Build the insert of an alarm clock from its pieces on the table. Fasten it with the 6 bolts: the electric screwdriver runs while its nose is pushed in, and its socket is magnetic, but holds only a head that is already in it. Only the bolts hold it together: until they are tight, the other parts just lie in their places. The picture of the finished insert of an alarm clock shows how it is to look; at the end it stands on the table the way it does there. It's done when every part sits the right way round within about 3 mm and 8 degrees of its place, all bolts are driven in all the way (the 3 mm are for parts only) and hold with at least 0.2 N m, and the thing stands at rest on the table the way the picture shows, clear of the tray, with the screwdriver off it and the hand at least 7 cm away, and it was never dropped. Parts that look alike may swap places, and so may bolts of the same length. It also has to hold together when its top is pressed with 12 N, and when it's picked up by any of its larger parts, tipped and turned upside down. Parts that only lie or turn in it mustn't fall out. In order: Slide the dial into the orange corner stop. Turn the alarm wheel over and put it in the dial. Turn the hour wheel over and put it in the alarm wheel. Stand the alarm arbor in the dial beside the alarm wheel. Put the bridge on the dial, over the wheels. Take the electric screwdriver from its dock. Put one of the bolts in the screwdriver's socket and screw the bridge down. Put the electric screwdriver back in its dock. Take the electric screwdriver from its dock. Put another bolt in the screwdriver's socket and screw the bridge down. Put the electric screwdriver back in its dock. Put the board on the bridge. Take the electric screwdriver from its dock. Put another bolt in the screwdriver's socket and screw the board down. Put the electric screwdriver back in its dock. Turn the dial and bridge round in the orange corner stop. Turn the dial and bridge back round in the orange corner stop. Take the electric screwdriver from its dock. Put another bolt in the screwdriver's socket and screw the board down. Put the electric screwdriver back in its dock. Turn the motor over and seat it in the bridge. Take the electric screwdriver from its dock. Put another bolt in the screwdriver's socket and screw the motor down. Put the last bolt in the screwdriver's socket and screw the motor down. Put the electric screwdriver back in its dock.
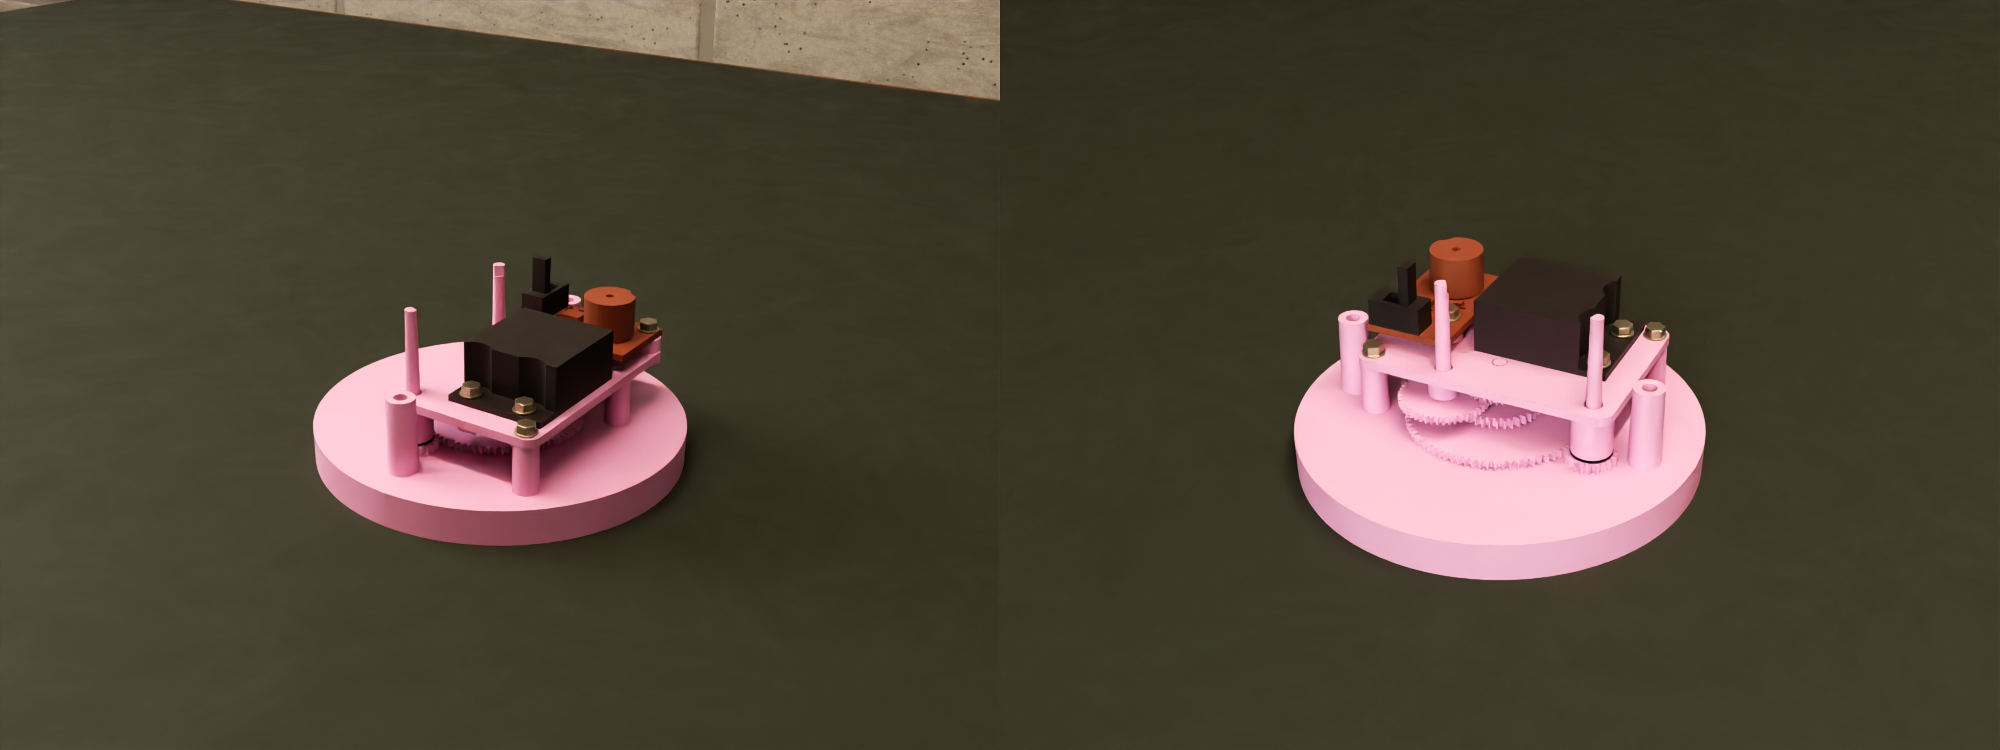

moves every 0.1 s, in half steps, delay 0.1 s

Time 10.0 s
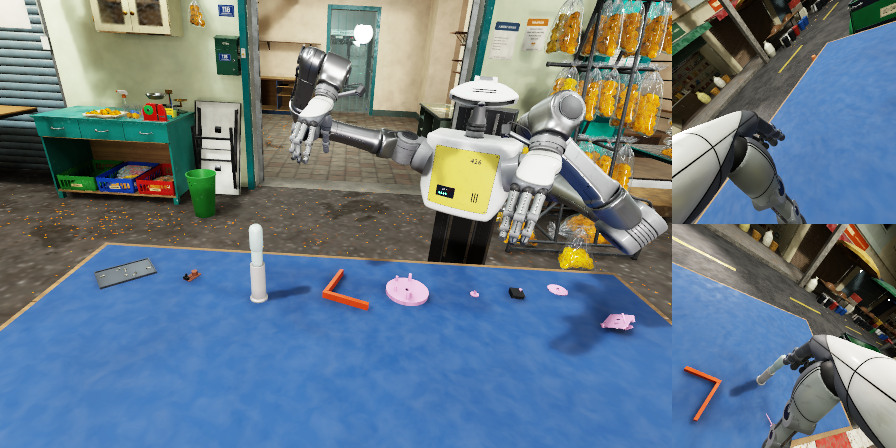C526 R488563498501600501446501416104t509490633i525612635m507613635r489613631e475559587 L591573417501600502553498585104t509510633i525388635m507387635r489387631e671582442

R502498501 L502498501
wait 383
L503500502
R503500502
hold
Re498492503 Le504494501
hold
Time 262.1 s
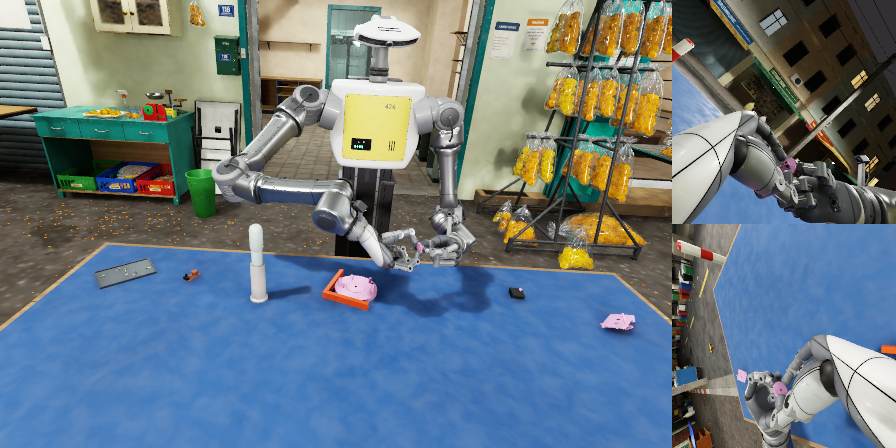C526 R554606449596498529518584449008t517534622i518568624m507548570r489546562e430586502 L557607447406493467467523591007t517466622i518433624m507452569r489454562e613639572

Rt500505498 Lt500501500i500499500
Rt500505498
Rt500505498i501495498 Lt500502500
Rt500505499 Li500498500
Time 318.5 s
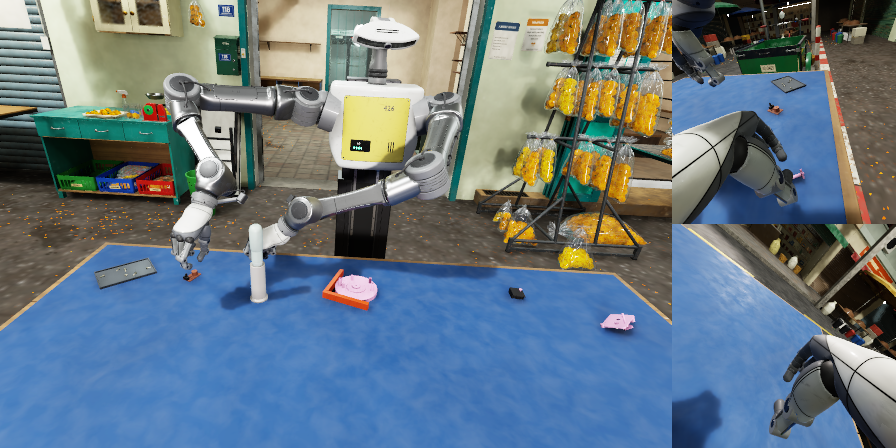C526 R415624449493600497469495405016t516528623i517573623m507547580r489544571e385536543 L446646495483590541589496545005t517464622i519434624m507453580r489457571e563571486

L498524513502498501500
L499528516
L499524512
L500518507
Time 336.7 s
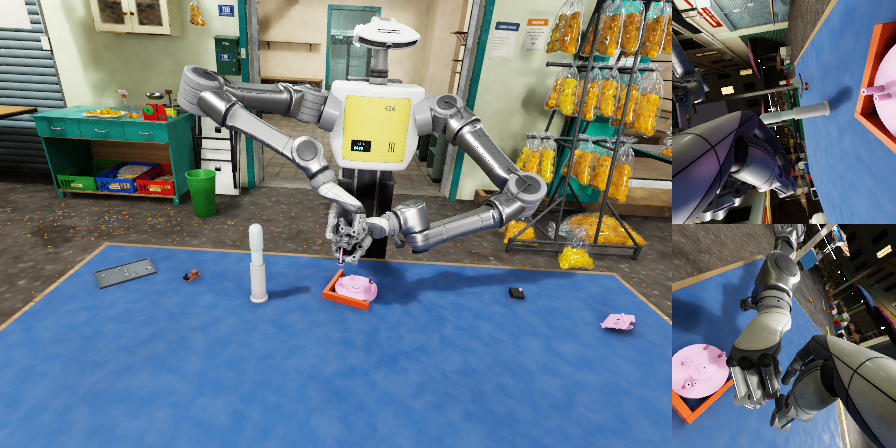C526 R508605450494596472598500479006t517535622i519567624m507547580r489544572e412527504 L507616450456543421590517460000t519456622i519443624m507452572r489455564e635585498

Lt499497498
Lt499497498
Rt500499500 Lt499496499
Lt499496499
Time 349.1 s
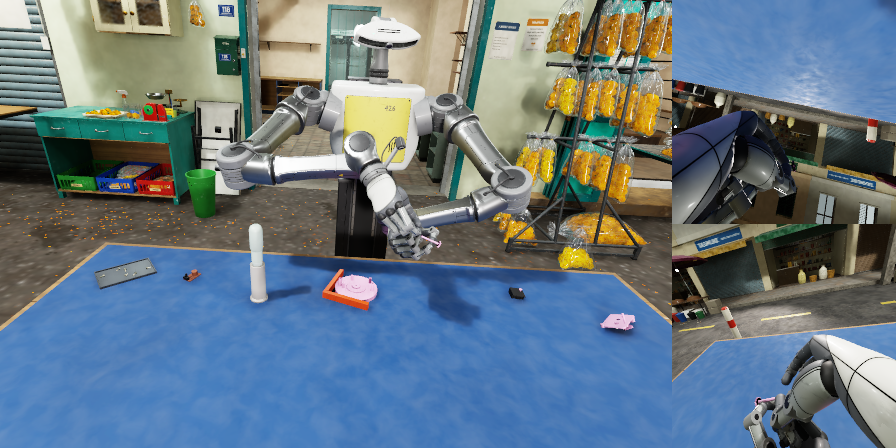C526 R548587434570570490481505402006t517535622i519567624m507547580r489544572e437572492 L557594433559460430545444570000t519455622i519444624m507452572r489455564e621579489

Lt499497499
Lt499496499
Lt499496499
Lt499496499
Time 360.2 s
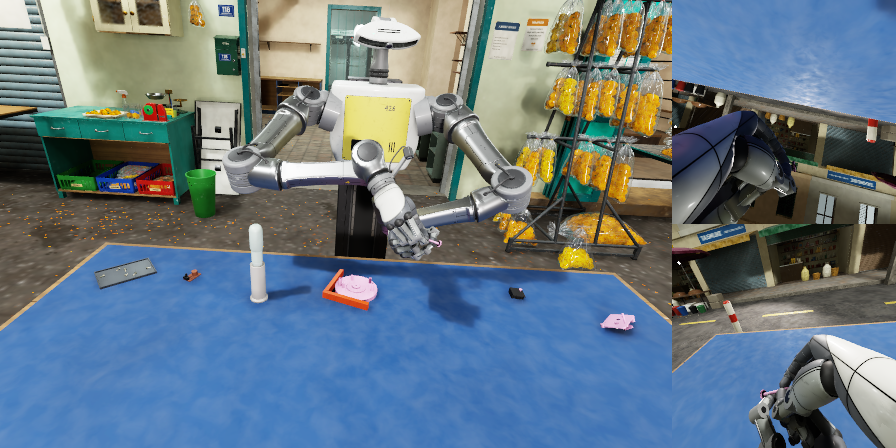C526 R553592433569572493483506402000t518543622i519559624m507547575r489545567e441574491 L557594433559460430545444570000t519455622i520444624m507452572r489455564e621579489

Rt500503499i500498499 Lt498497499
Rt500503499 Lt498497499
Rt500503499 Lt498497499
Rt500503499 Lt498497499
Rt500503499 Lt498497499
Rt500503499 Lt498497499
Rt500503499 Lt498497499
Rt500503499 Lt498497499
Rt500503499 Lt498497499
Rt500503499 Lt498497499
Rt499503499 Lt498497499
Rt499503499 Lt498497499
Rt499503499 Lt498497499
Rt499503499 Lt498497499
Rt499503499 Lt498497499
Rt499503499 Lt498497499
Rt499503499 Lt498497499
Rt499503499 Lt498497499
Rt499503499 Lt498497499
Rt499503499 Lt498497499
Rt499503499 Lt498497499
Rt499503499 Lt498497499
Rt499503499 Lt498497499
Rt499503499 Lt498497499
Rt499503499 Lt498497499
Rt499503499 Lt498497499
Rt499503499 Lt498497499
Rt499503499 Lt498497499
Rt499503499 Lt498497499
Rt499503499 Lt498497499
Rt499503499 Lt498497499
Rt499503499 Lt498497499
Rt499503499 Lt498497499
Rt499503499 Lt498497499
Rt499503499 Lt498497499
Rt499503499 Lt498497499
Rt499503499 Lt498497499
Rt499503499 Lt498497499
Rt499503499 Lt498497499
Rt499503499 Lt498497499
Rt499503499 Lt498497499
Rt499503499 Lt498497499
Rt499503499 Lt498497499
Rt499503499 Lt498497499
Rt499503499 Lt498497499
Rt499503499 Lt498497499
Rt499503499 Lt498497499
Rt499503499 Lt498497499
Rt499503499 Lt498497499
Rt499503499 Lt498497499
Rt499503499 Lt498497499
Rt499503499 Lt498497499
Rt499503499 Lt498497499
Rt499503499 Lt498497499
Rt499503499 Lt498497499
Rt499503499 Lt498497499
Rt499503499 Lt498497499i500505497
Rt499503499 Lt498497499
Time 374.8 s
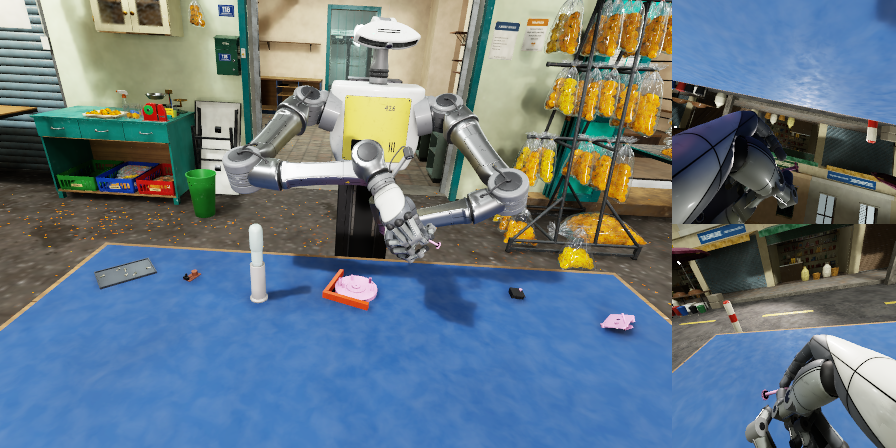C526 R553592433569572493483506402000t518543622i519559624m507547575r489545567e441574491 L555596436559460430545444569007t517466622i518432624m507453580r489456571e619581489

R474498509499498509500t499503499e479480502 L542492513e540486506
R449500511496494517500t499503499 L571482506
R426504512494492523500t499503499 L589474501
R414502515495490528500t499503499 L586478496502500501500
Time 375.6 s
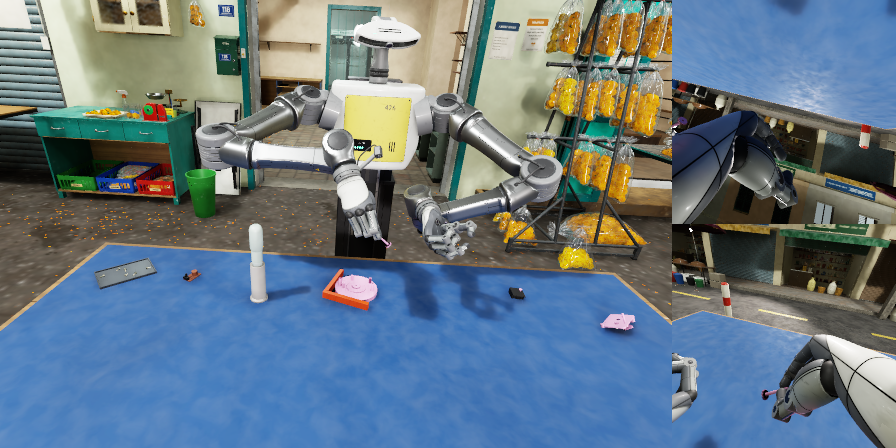C526 R524594438543590493494495400000t518543622i519559624m507547575r489545567e422561497 L579595436559468426549442565007t517466622i518432624m507453580r489456571e643573497

R466522510493488534500t499503499 L489552480526508523500
R481528509495488535500t499503499 L484554477527508524500e507502505
R486532510494488537500t499503499 L484554474529510525500
R488532511492488536500t499503499e520486482 L484554477530510523500
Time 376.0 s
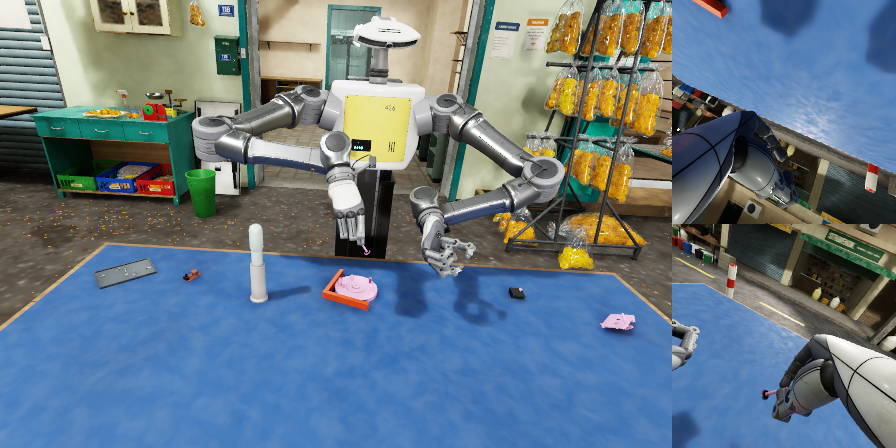C526 R516600440520598491505489401000t518543622i519559624m507547575r489545567e419556498 L577607430558492419562440550007t517466622i518432624m507453580r489456571e645574499

R492532514493488534500t499503499 L484554481530510523500
R502538526493490534500t499503499 L481550482529510525500e505496503
R514546539493490531500t499503499 L479544481529510525500
R528556554493490531500t499503499 L474532489529510525500
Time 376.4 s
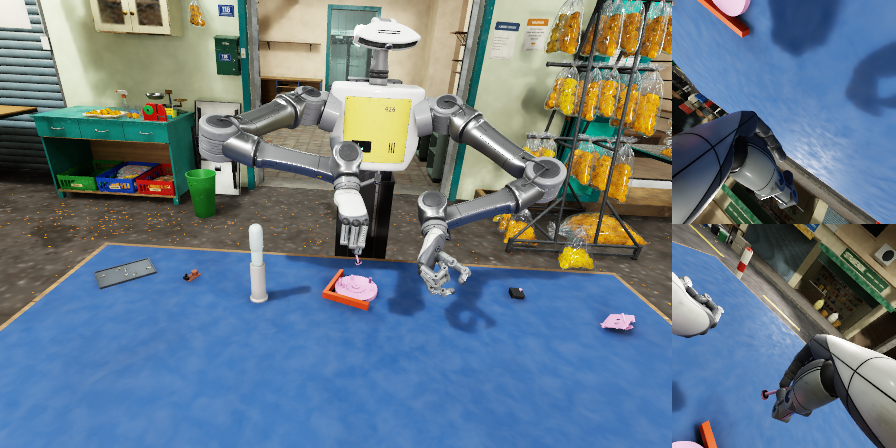C526 R515608444495599485516486402000t518543622i519559624m507547575r489545567e424554494 L572620425552520417575443533007t517466622i518432624m507453580r489456571e647574500

R539562564494490530500t499503499 L469518495529510525500
R543562571494490530500t499503499 L464508502529510525500
R542564576495490528500t499503499e582544474 L464502506530510523500
R536560567496492524500t499503499 L463502511530510523500
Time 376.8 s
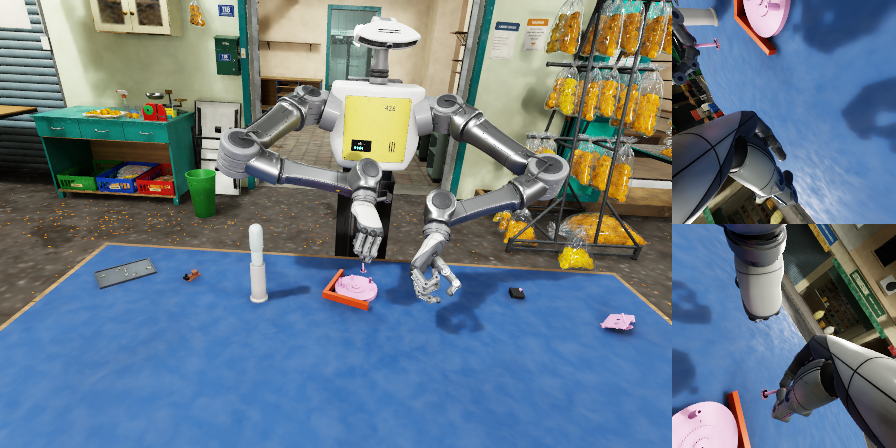C526 R522622457475595479527486405000t518543622i519559624m507547575r489545567e437563489 L565625425540546421587453517007t517466622i518432624m507453580r489456571e647572499

R526552550496494519500t499503499 L465502512529510525500
R515542530498496513500t499502499 L464500509529510525500
R507532515t499502499 L467500506529510525500
R504518505t499503499 L465502505529510525500
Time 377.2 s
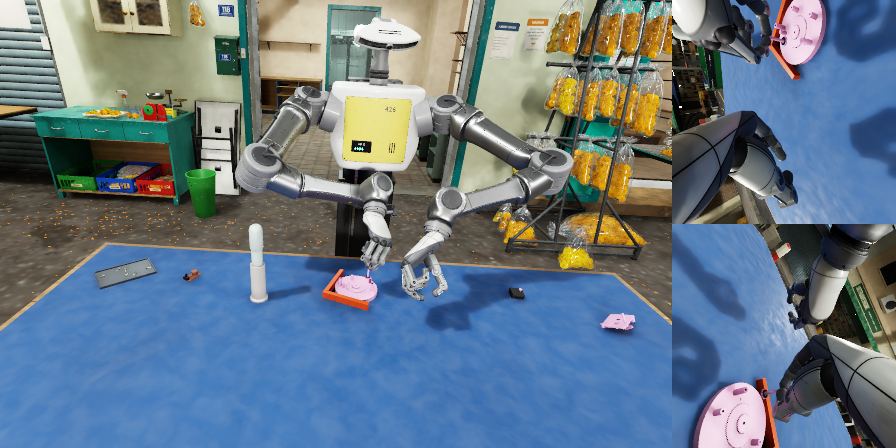C526 R527632466465590475532487406000t518543622i519559624m507547575r489545567e450572486 L557627427525568431594467501007t517466622i518432624m507453580r489456571e647567497

R500508503t499503499 L465502505530508523500
R499502502t499503499 L467504506528508522500e482462480
Rt499503499 L467506506528510522500
Rt499503499 L468508507530510523500
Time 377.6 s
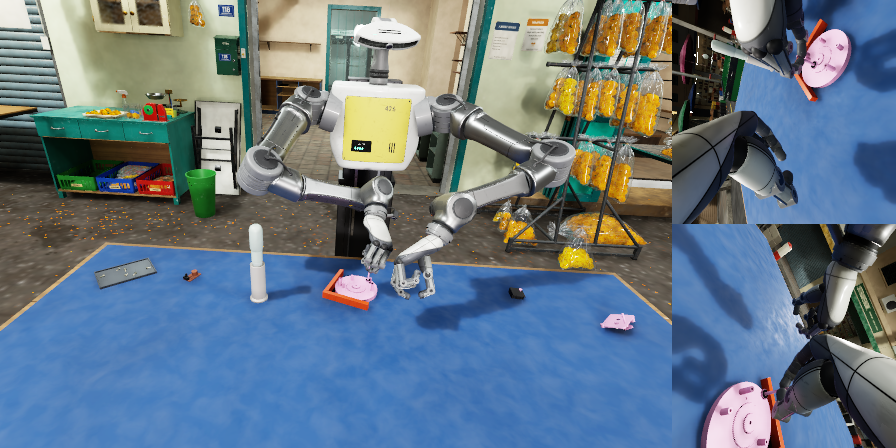C526 R527634466465590476532487406000t518543622i519559624m507547575r489545567e451573487 L549628428507584446598485490007t517466622i518432624m507453580r489456571e645561495

Rt499503499 L471512509529508525500
Rt499503499 L476514510527508524500e475490483
Rt499503499 L479518510528508522500
Rt499503499 L475518512530508523500
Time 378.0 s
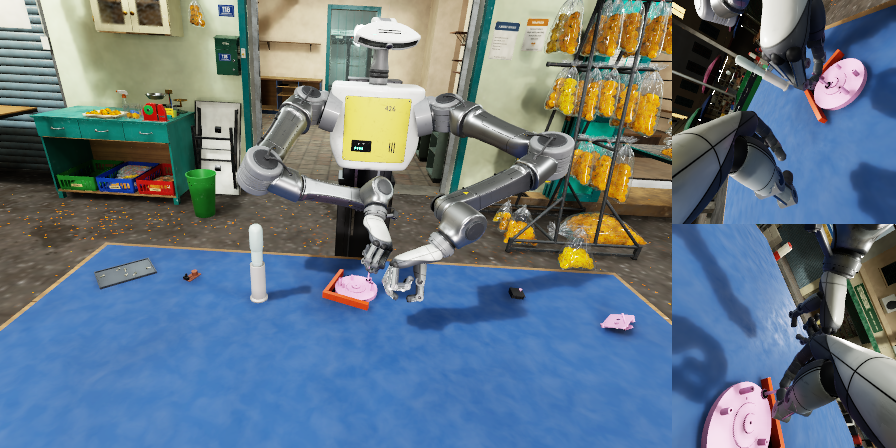C526 R527634466465590476532487406000t518543622i519559624m507547575r489545567e451573487 L543632430488593465598506482007t517466622i518432624m507453580r489456571e641555491

Rt499503499 L475520514530510523500
Rt499503499 L477524516530510523500
Rt499503499 L478526511530510523500
Rt499502499 L478528511528508522500
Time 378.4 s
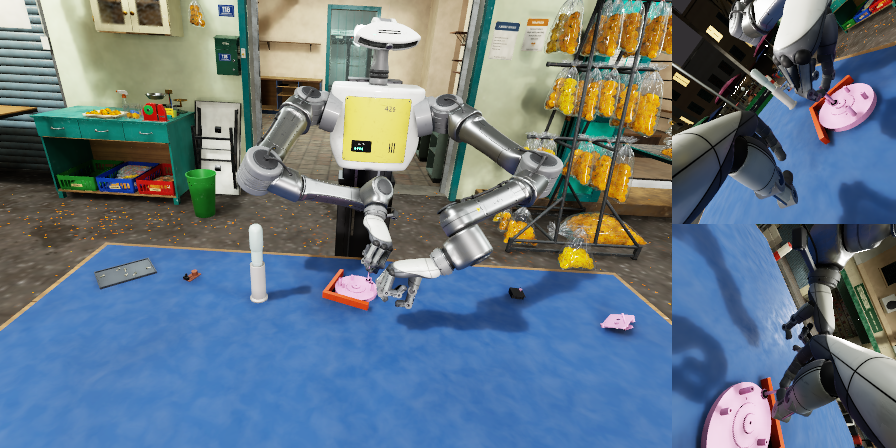C526 R527634466465590476532487406000t518543622i519559624m507547575r489545567e451573487 L537636433470594487594527479007t517466622i518432624m507453580r489456571e637568491

Rt499502499 L479528512528508522500
Rt499503499 L482520512523508519500
Rt499503499 L486514510519506515500
Rt499503499 L491508506511502508500
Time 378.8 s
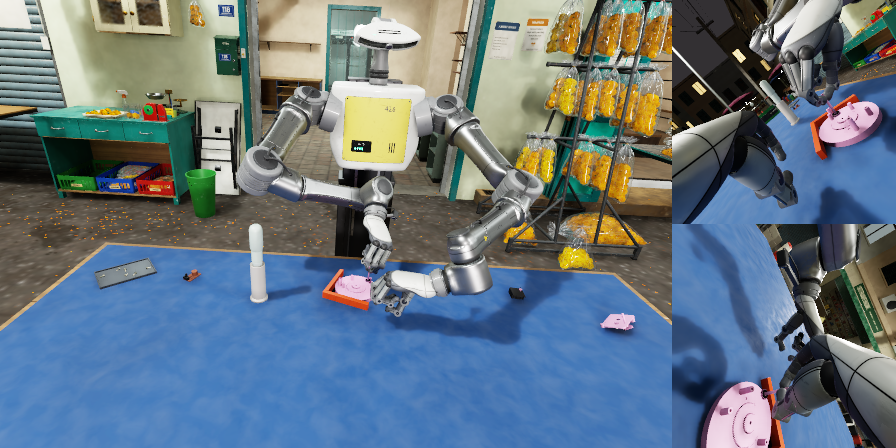C526 R527634466465590476532487406000t518543622i519559624m507547575r489545567e451573487 L533641436455589506587545481007t517466622i518432624m507453580r489456571e627582492

Rt499503499 L495504504505500503500
Rt499503499
Rt499503499
Rt499503499
Rt499503499
Rt499503499
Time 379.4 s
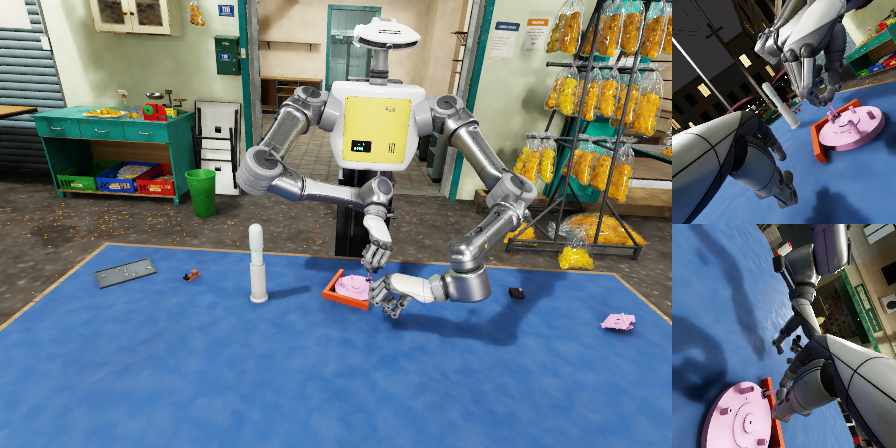C526 R527634466465590476532487406000t518543622i519559624m507547575r489545567e451573487 L532642436453588510586548482007t517466622i518432624m507453580r489456571e624585492

Rt499502499
Rt499502499
Rt499503499
Rt499503499
Rt499503499
Rt499503499
Rt499503499
Rt499503499
Rt499503499
Rt499502499
Rt499502499
Rt499503499
Rt499503499
Rt499503499
Rt499503499
Rt499503499
Rt499503499
Rt499502499
Rt499502499
Rt499503499
Rt499503499
Rt499503499
Rt499503499
Rt499503499
Rt499502499
Rt499502499
Rt499502499
Rt499503499
Rt499503499
Rt499503499
Rt499503499
Rt499503499
Rt499502499
Rt499502499
Rt499502499
Rt499503499
Rt499503499
Rt499503499
Rt499502499
Rt499502499
Rt499502499
Rt499503499
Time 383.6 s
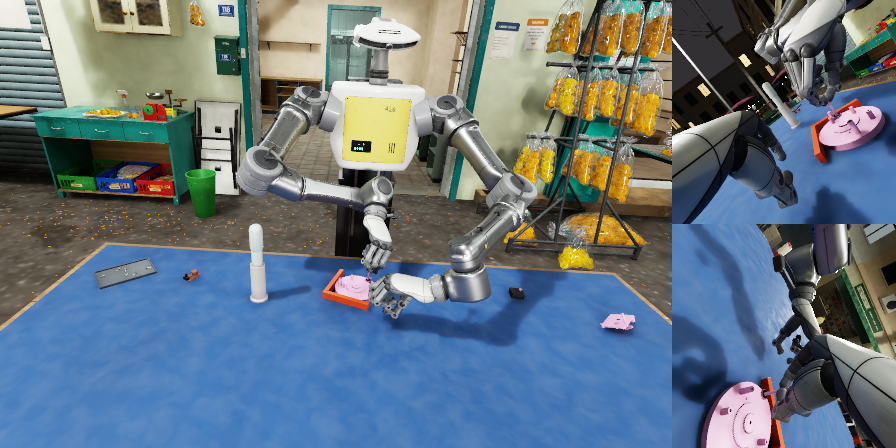C526 R527634466465590476532487406000t518543622i519559624m507547575r489545567e451573487 L532642436453588510586548482007t517466622i518432624m507453580r489456571e624584492

Rt499503499
Rt499503500
Rt499502500
Rt499502499
Rt499502499
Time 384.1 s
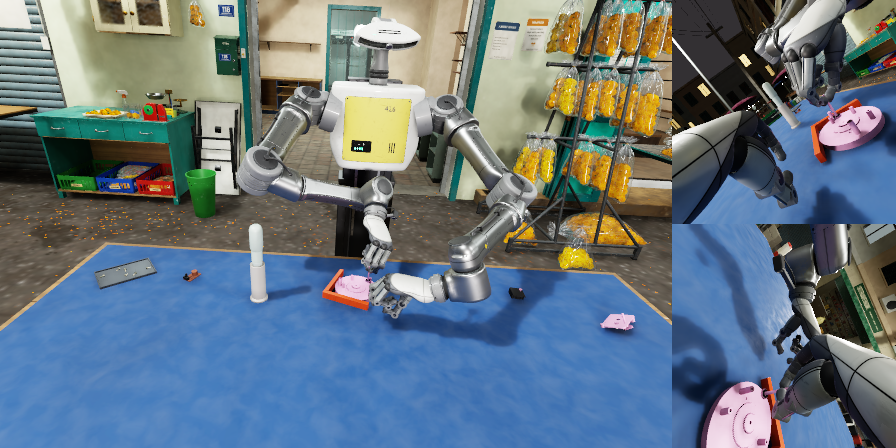C526 R527634466465590476532487406000t518543622i519559624m507547575r489545567e451573487 L532642436453588510586548482007t517466622i518432624m507453580r489456571e624584492

Rt499503499
Rt499503499
Rt499503499
Rt499502499
Rt499502499
Rt499502499
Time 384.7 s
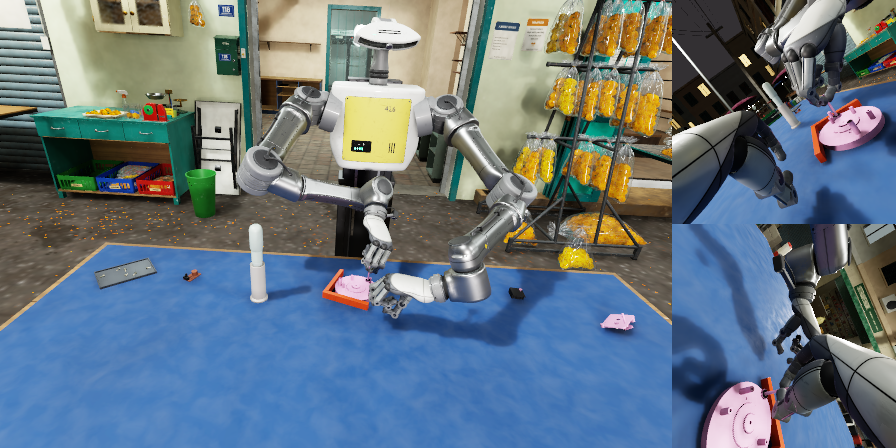C526 R527634466465590476532487406000t518543622i519559624m507547575r489545567e451573487 L532642436453588510586548482007t517466622i518432624m507453580r489456571e624584492

Rt499503499
Rt499503499
Rt499503499
Rt499502499
Rt499502499
Rt499502499
Rt499503499
Rt499503499
Rt499503499
Rt499502499
Rt499502499
Rt499502499
Rt499503499
Rt499503499
R498502503t499503500
R497506505501500496500t499502500e493498503
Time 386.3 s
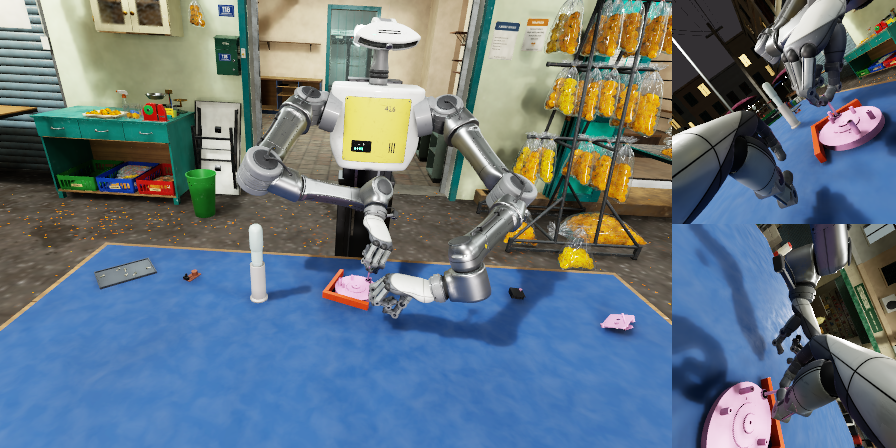C526 R527634466465590476532487406000t518543622i519559624m507547575r489545567e451573487 L532642436453588510586548482007t517466622i518432624m507453580r489456571e624584492

R495512504499498492500t499502499
R495516504496498488500t499502499
R494522505496498488500t499503499
R494524505496498488500t499503499
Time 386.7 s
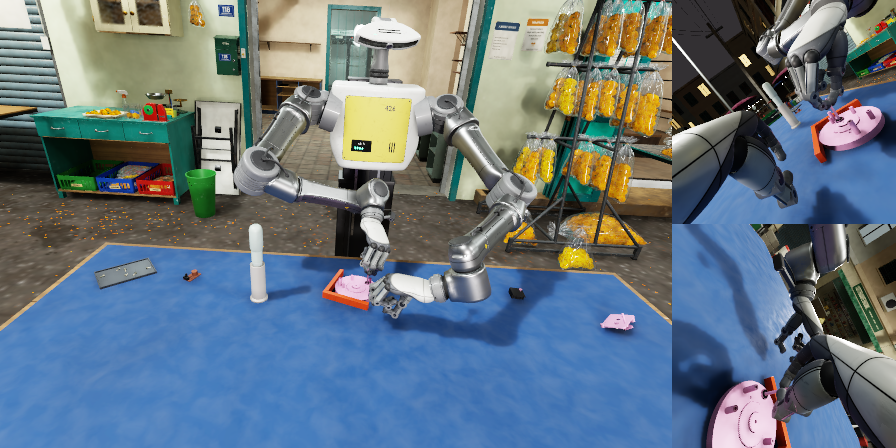C526 R526637467470592475532485407000t518543622i519559624m507547575r489545567e448575488 L532642436453588510586548482007t517466622i518432624m507453580r489456571e624584492

R495522504495500489500t499503499
R496516502496500492500t499502499
R500510503496500495500t499502499
Rt499502499
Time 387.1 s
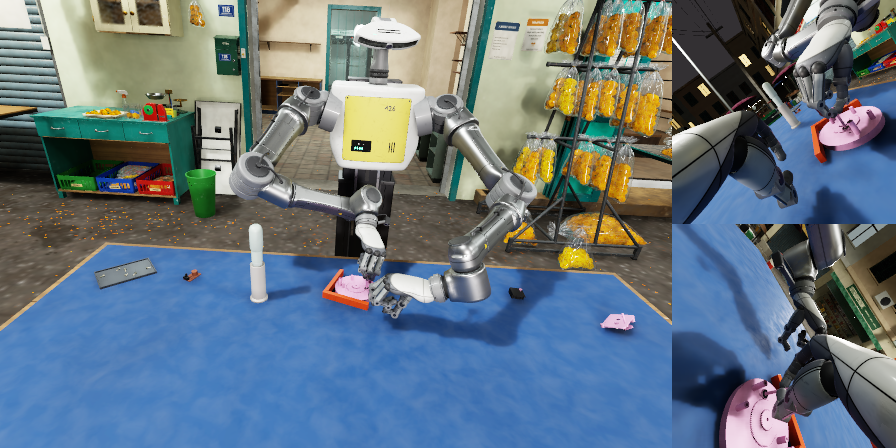C526 R526642467477593472532480407000t518543622i519559624m507547575r489545567e445579491 L532642436453588510586548482007t517466622i518432624m507453580r489456571e624584492

Rt499502499
Rt499503499
Rt499503499
Rt499502499
Rt499502499
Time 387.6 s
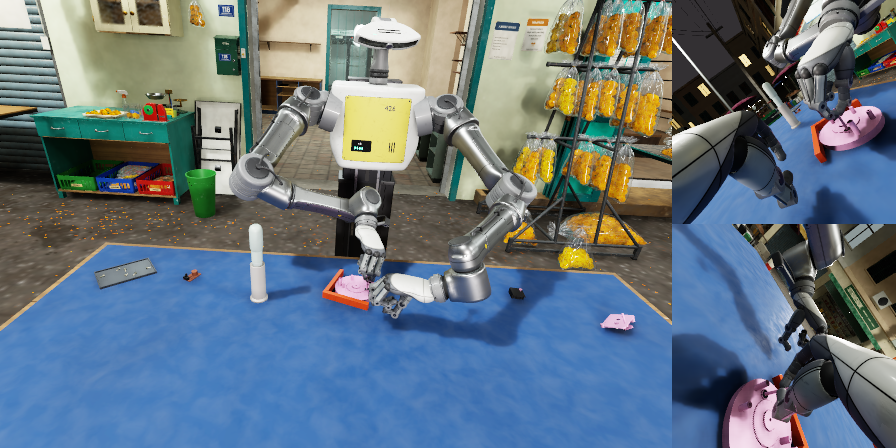C526 R526642467478593471531479407000t518543622i519559624m507547575r489545567e445580492 L532642436453588510586548482007t517466622i518432624m507453580r489456571e624584492

Rt499502499
Rt499503499
Rt499503499
Rt499502499
Rt499502499
Rt499502499
Rt499502499
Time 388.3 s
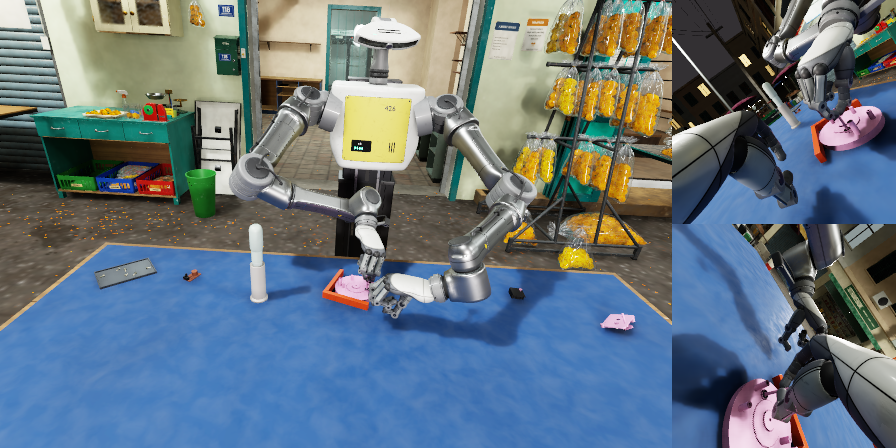C526 R526642467478593471531479407000t518543622i519559624m507547575r489545567e445580492 L532642436453588510586548482007t517466622i518432624m507453580r489456571e624584492

Rt499503500
Rt499503500
Rt499503499
Rt499502499
Rt499502499
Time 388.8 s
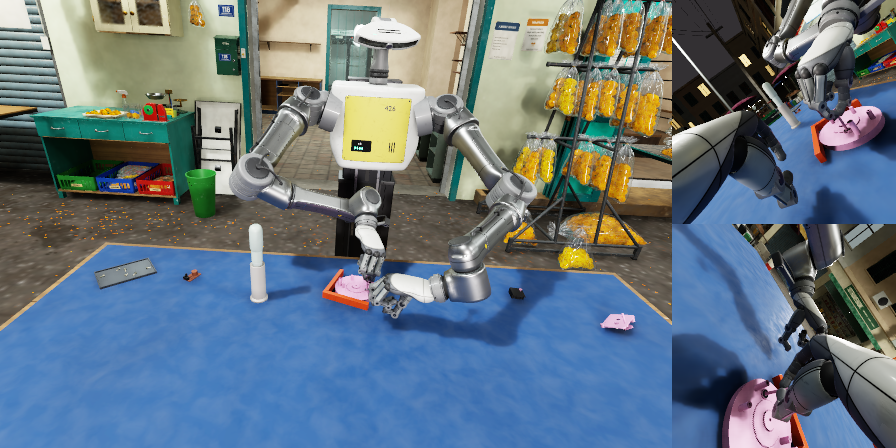C526 R526642467478593471531479407000t518543622i519559624m507547575r489545567e445580492 L532642436453588510586548482007t517466622i518432624m507453580r489456571e624584492

Rt499502499
Rt499502499
Rt499502499
Rt499502499
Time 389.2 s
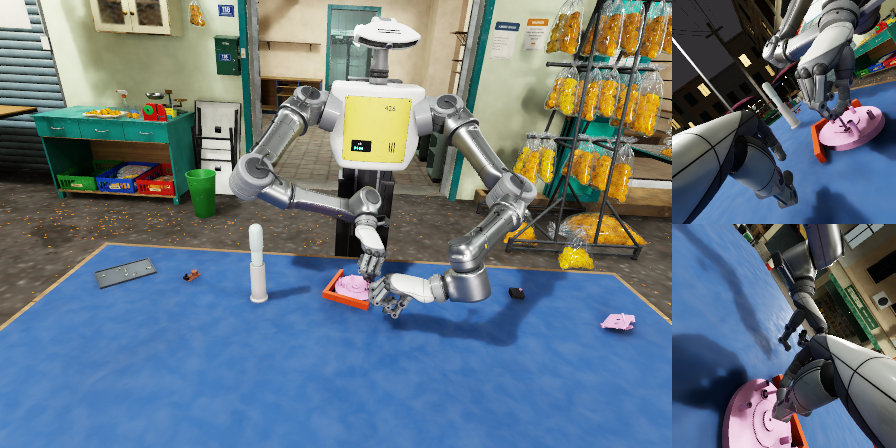C526 R526642467478593471531479407000t518543622i519559624m507547575r489545567e445580492 L532642436453588510586548482007t517466622i518432624m507453580r489456571e624584492

Rt499503499
Rt499503499
Rt499502499
Rt499502499
Rt499502499
Rt499502499
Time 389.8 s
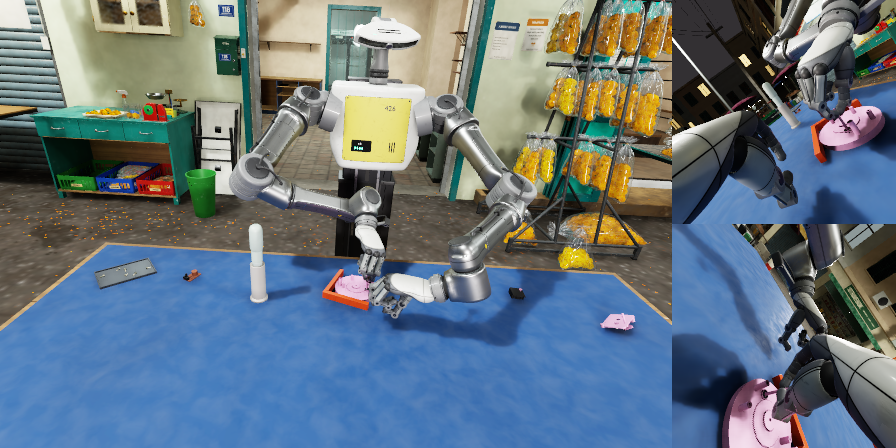C526 R526642467478593471531479407000t518543622i519559624m507547575r489545567e445580492 L532642436453588510586548482007t517466622i518432624m507453580r489456571e624584492

Rt499502499
Rt499502499
Rt499503500
Rt499503500
Rt499503499
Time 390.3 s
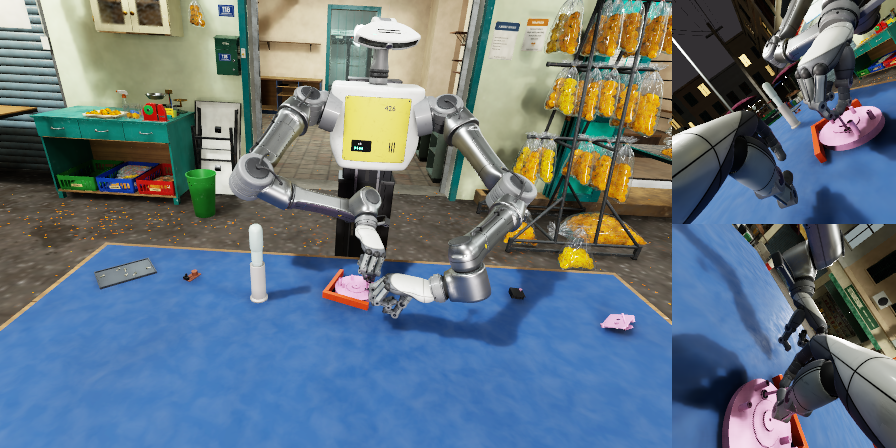C526 R526642467478593471531479407000t518543622i519559624m507547575r489545567e445580492 L532642436453588510586548482007t517466622i518432624m507453580r489456571e624584492

Rt499502499
Rt499502499
R500500503501500498500t499502499
R502500501500500497500t499502499
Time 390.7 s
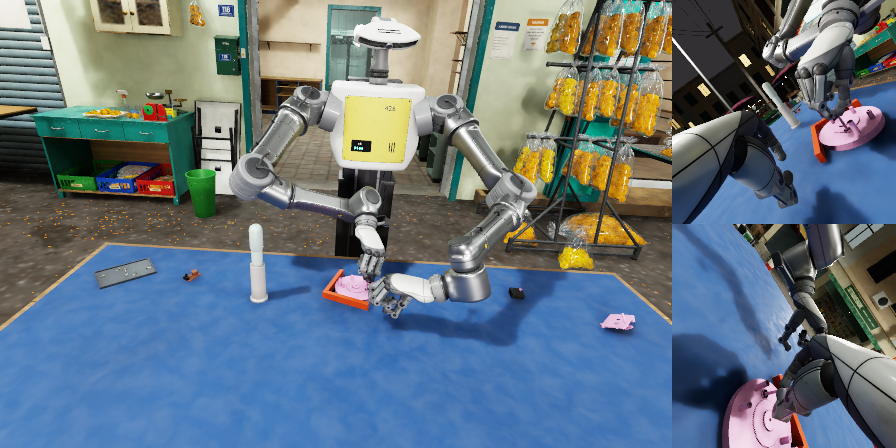C526 R526642467478593471531479407000t518543622i519559624m507547575r489545567e445580492 L532642436453588510586548482007t517466622i518432624m507453580r489456571e624584492

R502500501498500496500t499502499
R500502503t499502499
R499502502t499502499
Rt499503499
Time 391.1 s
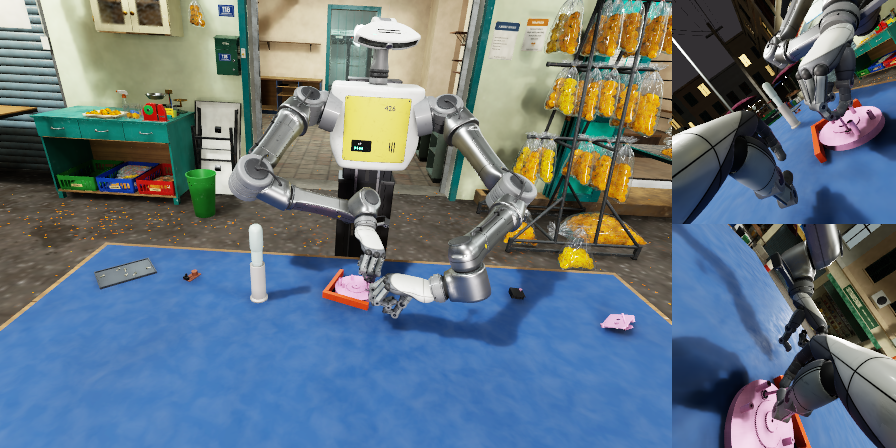C526 R526643467480593471531478408000t518543622i519559624m507547575r489545567e444580492 L532642436453588510586548482007t517466622i518432624m507453580r489456571e624584492

R499500502t499503499
Rt499502499
Rt499502499
R499498502502500501500t499502499
